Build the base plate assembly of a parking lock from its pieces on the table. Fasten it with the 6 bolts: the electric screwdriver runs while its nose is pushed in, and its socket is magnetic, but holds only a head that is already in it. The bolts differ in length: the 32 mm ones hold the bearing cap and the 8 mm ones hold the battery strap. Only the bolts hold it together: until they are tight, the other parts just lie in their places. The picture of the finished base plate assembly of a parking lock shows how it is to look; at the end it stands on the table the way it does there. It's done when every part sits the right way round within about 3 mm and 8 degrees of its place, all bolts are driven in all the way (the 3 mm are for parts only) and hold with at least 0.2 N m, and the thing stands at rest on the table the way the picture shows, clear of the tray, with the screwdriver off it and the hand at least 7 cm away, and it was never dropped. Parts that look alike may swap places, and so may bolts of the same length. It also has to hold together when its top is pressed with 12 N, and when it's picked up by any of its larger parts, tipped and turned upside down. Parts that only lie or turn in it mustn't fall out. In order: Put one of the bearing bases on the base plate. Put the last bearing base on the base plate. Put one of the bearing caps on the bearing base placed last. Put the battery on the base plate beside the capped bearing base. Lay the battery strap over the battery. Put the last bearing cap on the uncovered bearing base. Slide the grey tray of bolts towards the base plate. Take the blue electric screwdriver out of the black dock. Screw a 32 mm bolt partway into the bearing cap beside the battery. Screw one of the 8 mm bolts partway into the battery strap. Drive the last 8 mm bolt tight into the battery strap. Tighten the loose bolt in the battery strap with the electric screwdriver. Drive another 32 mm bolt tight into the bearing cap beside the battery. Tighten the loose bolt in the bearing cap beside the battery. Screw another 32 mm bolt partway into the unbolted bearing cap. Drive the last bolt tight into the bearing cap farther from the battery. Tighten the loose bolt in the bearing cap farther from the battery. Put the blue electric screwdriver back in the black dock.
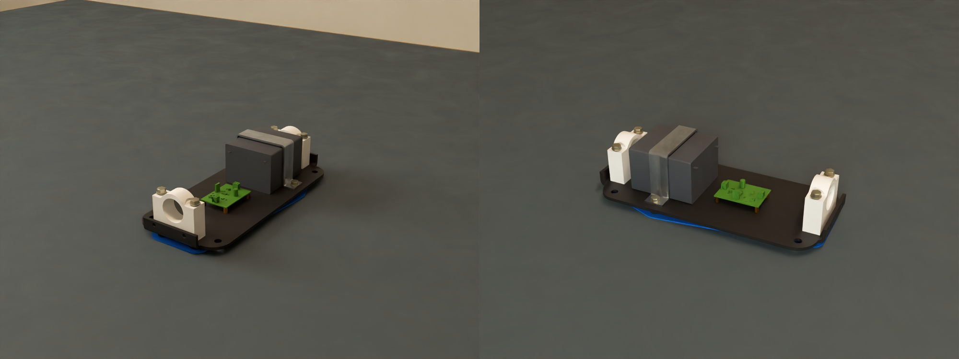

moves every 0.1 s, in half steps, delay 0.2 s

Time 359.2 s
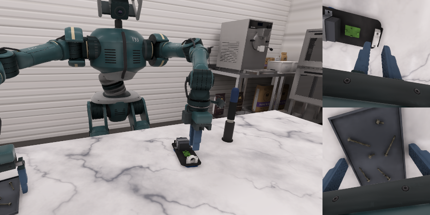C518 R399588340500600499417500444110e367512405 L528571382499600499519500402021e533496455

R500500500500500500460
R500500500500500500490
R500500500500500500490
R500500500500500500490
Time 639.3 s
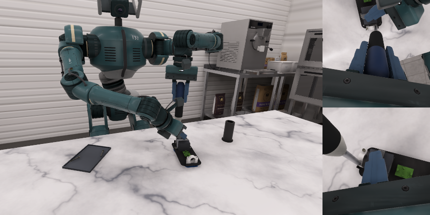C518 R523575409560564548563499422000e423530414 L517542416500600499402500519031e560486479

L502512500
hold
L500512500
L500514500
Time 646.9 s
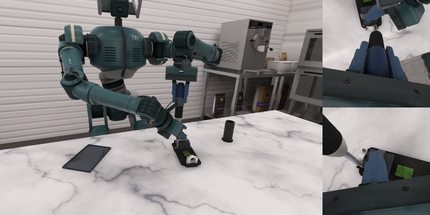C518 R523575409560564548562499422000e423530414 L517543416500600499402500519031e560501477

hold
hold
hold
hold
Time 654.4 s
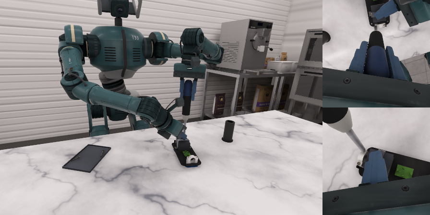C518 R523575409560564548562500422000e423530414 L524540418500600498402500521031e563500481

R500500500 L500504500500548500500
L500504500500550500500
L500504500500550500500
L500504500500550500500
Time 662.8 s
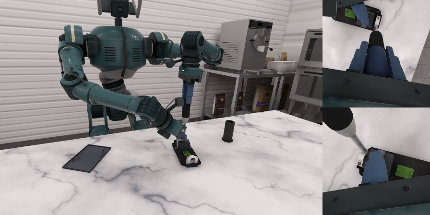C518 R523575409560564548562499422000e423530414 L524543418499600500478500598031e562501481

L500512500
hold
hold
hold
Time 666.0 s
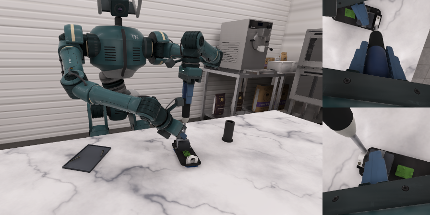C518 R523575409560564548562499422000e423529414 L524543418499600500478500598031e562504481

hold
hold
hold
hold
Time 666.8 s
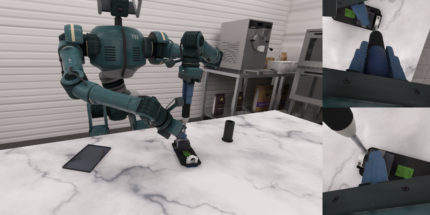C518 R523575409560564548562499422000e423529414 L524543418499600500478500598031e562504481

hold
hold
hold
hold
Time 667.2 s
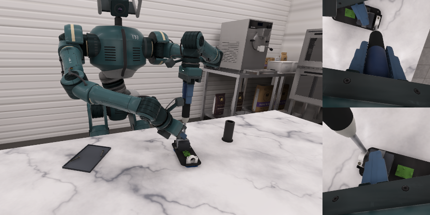C518 R523575409560564548562499422000e423529414 L524543418499600500478500598031e562504481

hold
hold
hold
hold
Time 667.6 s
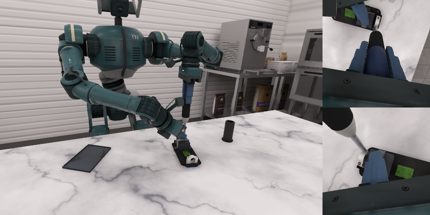C518 R523575409560564548562499422000e423529414 L524543418499600500478500598031e562504481

hold
hold
hold
hold
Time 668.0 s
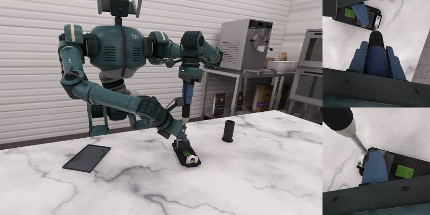C518 R523575409560564548562499422000e423529414 L524543418499600500478500598031e562504481

hold
hold
hold
hold
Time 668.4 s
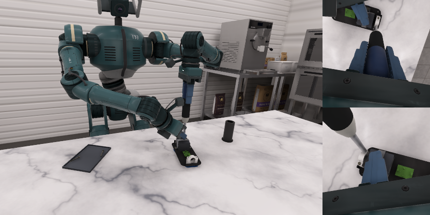C518 R523575409560564548562499422000e423529414 L524543418499600500478500598031e562504481

hold
hold
hold
hold
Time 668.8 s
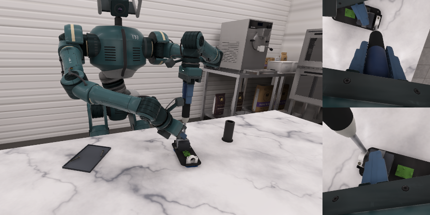C518 R523575409560564548562499422000e423529414 L524543418499600500478500598031e562504481

hold
hold
hold
hold
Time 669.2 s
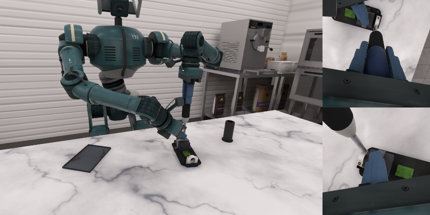C518 R523575409560564548562499422000e423529414 L524543418499600500478500598031e562504481

hold
hold
hold
hold
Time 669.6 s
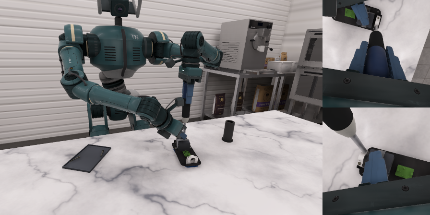C518 R523575409560564548562499422000e423529414 L524543418499600500478500598031e562504481

hold
hold
hold
hold
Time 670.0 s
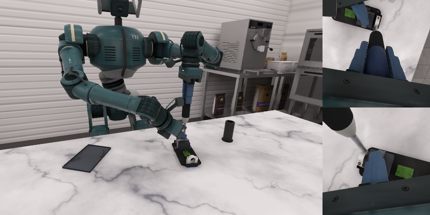C518 R523575409560564548562499422000e423529414 L524543418499600500478500598031e562504481

hold
hold
hold
hold
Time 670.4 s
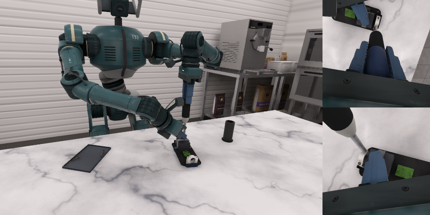C518 R523575409560564548562499422000e423529414 L524543418499600500478500598031e562504481

hold
hold
hold
hold
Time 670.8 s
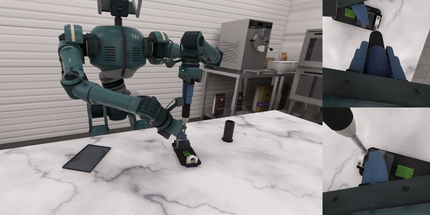C518 R523575409560564548562499422000e423529414 L524543418499600500478500598031e562504481

hold
hold
hold
hold
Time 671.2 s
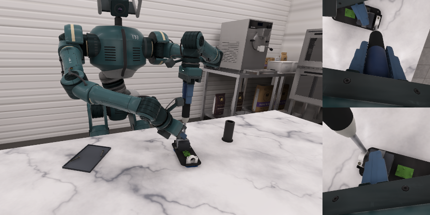C518 R523575409560564548562499422000e423529414 L524543418499600500478500598031e562504481

hold
hold
L500510500
R502506500
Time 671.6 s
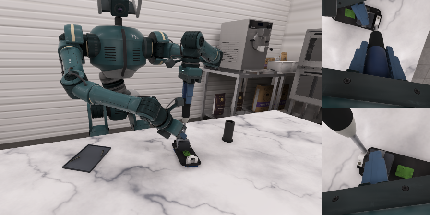C518 R523575409560564548562499422000e423529414 L524543418499600500478500598031e562504481

R500508500 L500506500
R500506500 L500502500
R500506498 L500498500
L500492500
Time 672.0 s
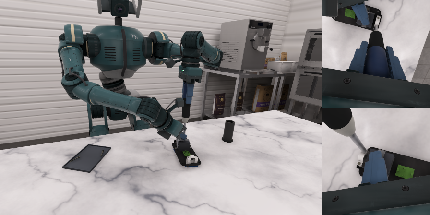C518 R523576409560564548563499422000e423530414 L524543418499600500478500598031e562504481

L500484500
L500468498e502470498
R498502500 L500454498e502452498
R496494498e496498496 L500450498e502452500
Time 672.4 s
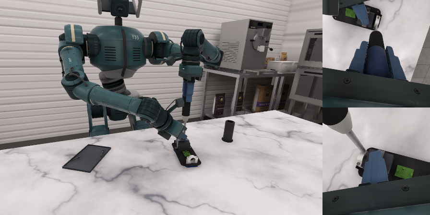C518 R524576409560564548563499422000e423530414 L524539418498600500478500598031e562501481

R494482495 L500456500e500458502
R487468493498500502500e480490482 L500468502
R473460489498500504514 L500476500e500486500
R453468487493500509510
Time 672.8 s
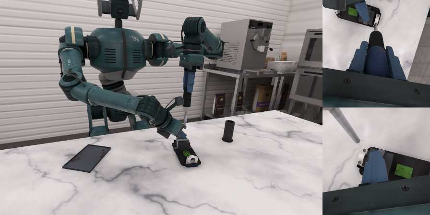C518 R523574408560565547562500422000e422531413 L524531418498600500478500598031e562494481

R431492485490500515500 L500502498500500502500
R415500481486500517500 L501500490499502508500
R404508480484500520500 L504500482498502518500
R400512478484500522500 L505504470497504530500
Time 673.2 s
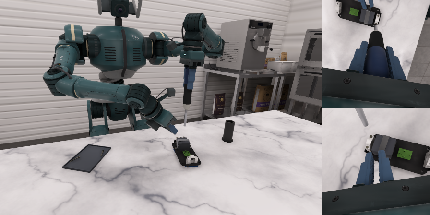C518 R508568405553574542562500422010e408524406 L525529417496600500478499598031e562492481

R402514478484500522500 L508510461494506542500
R402514478484502522500 L511516453493508550500
R402512478483502524500 L513518449493508552500
R400512478483500524500 L511520453493508548500
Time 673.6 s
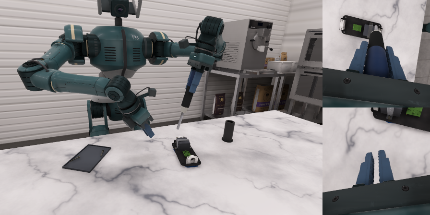C518 R486571400540586531561500421010e391520403 L526532408466594498483497599031e562499480

R398512477484500522500 L510518463494506538500
R400510478484500522500 L507512475495502526500
R402510478484500522500 L503506486496500516500
R402510478484500522500 L503502494497500506500
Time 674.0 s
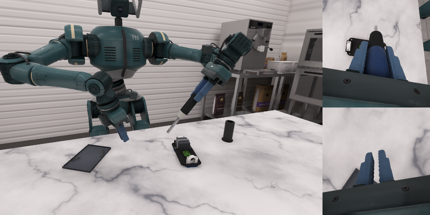C518 R466573396526594520561500420010e381516403 L528535400441580497489496599031e559504476

R402510478484502522500
R404510478484502520500
R413514481486500519500
R435520485488500515500
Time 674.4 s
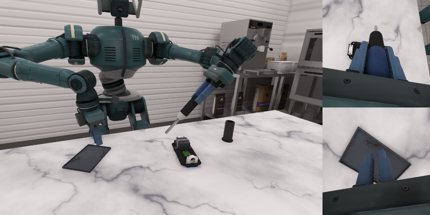C518 R444575391510599507560500420010e368512405 L528536399437578496489497599031e557506475

R459524490493500511500
R482522496
R494516497 L500498500500500502500
R500506500498500500500
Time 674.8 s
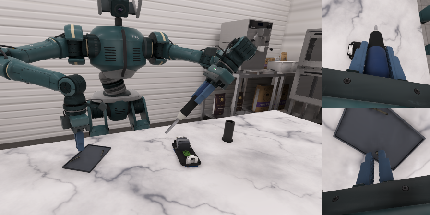C518 R432580388500600500560500420010e360511408 L528536399437578496489497599031e557506475

R500500500
hold
R500500500
hold
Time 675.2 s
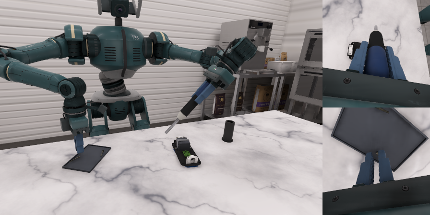C518 R432581388500600499560499420010e360511408 L528536399437578496489497599031e557506475

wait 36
R500506500500498500500
R500510500500494500500
R500512500
R500512498500496500500
R500512500
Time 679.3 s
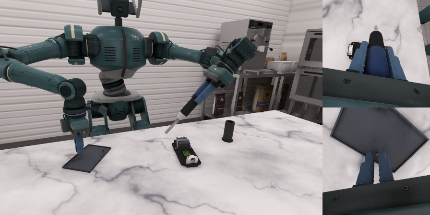C518 R432583388500600500562499421010e361512408 L528536399437578496489497599031e557506475

R498510500500496500500
R500510500 L500498502
R500508500
R500506500
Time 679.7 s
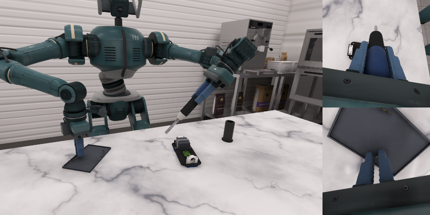C518 R432585388500600500564500423010e361513408 L528536399437578496489497599031e558506475

R500504500
R502504500
R502504500
R500506500
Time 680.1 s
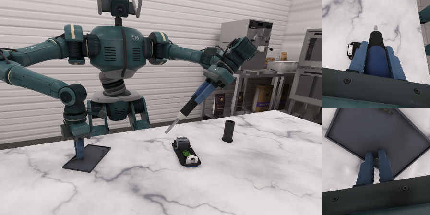C518 R432586388500600500564500423010e361513408 L528536399437578496489497599031e558506475

hold
R500504500
R500506500
R500500500
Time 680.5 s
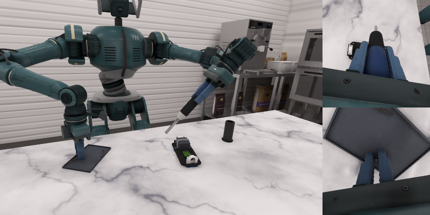C518 R432587388500600500564500423010e362514408 L528536399437578496489497599031e558506475

hold
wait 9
R500500502500500500497
R500500502500500500506
hold
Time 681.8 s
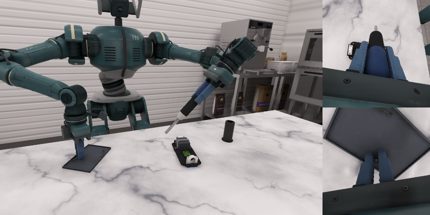C518 R432587388500600500564500423010e362514408 L528536399437578496489497599031e558506475

R500500500500500500506
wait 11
R500498500
R500494500
R500490498
R506490497
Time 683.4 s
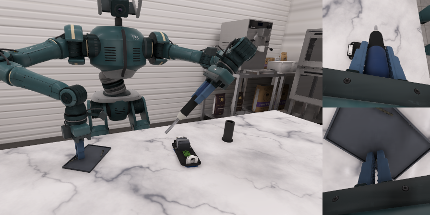C518 R432587388500600500564500423006e362514408 L528536399437578496489497599031e558506475

R513492495
R517496494
R517502494
R510506497
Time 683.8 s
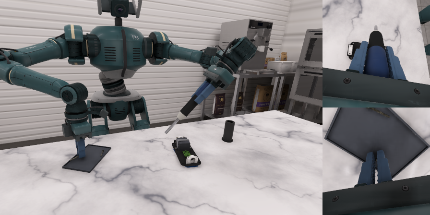C518 R434585387500600500564500423006e364513407 L528536399437578496489497599031e558506475

R504510498
R500510498
R500506500500500500514
R500502502500500500504
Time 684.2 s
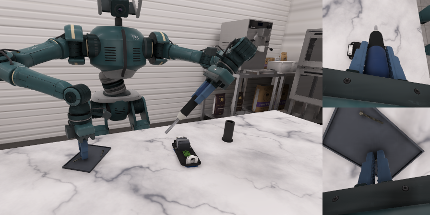C518 R436586386500600500564500423006e365514407 L528536399437578496489497599031e558506475

hold
R500496500
R500492500
R498488498
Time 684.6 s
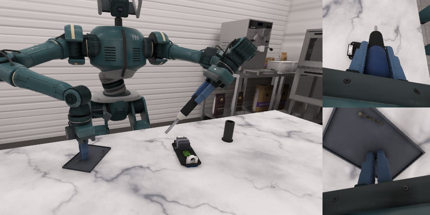C518 R436587386500600500564500423007e365514407 L528536399437578496489497599031e558506475

R494484495
R493482493
R491484493
R489488491
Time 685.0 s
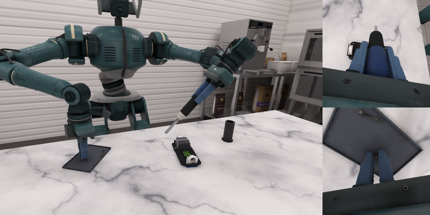C518 R435584386500600500564500423010e364513407 L528536399437578496489497599031e558506475

R487490491
R491494493
R494496495
hold
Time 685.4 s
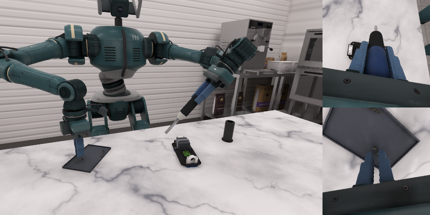C518 R433582384500600500564500423010e363512407 L528536399437578496489497599031e558506475

hold
hold
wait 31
R500502500500496500504
R500508500500486500500
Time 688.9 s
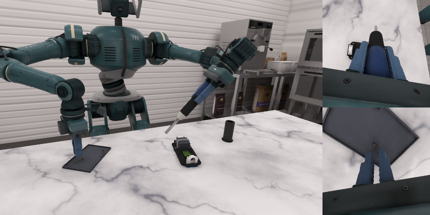C518 R432581383500600500564500423010e362512407 L528536399437578496489497599031e558506475

R500514498500478500500
R502518498500474500500
R502520500500478500500
R500520500
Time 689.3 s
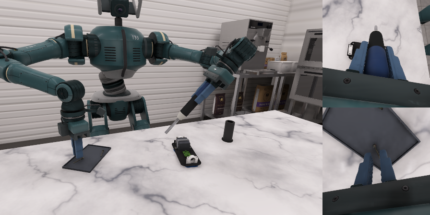C518 R432583383500600500571500430014e363512407 L528536399437578496489497599031e558506475

R500514500
R500508500
hold
R500502500500500500486
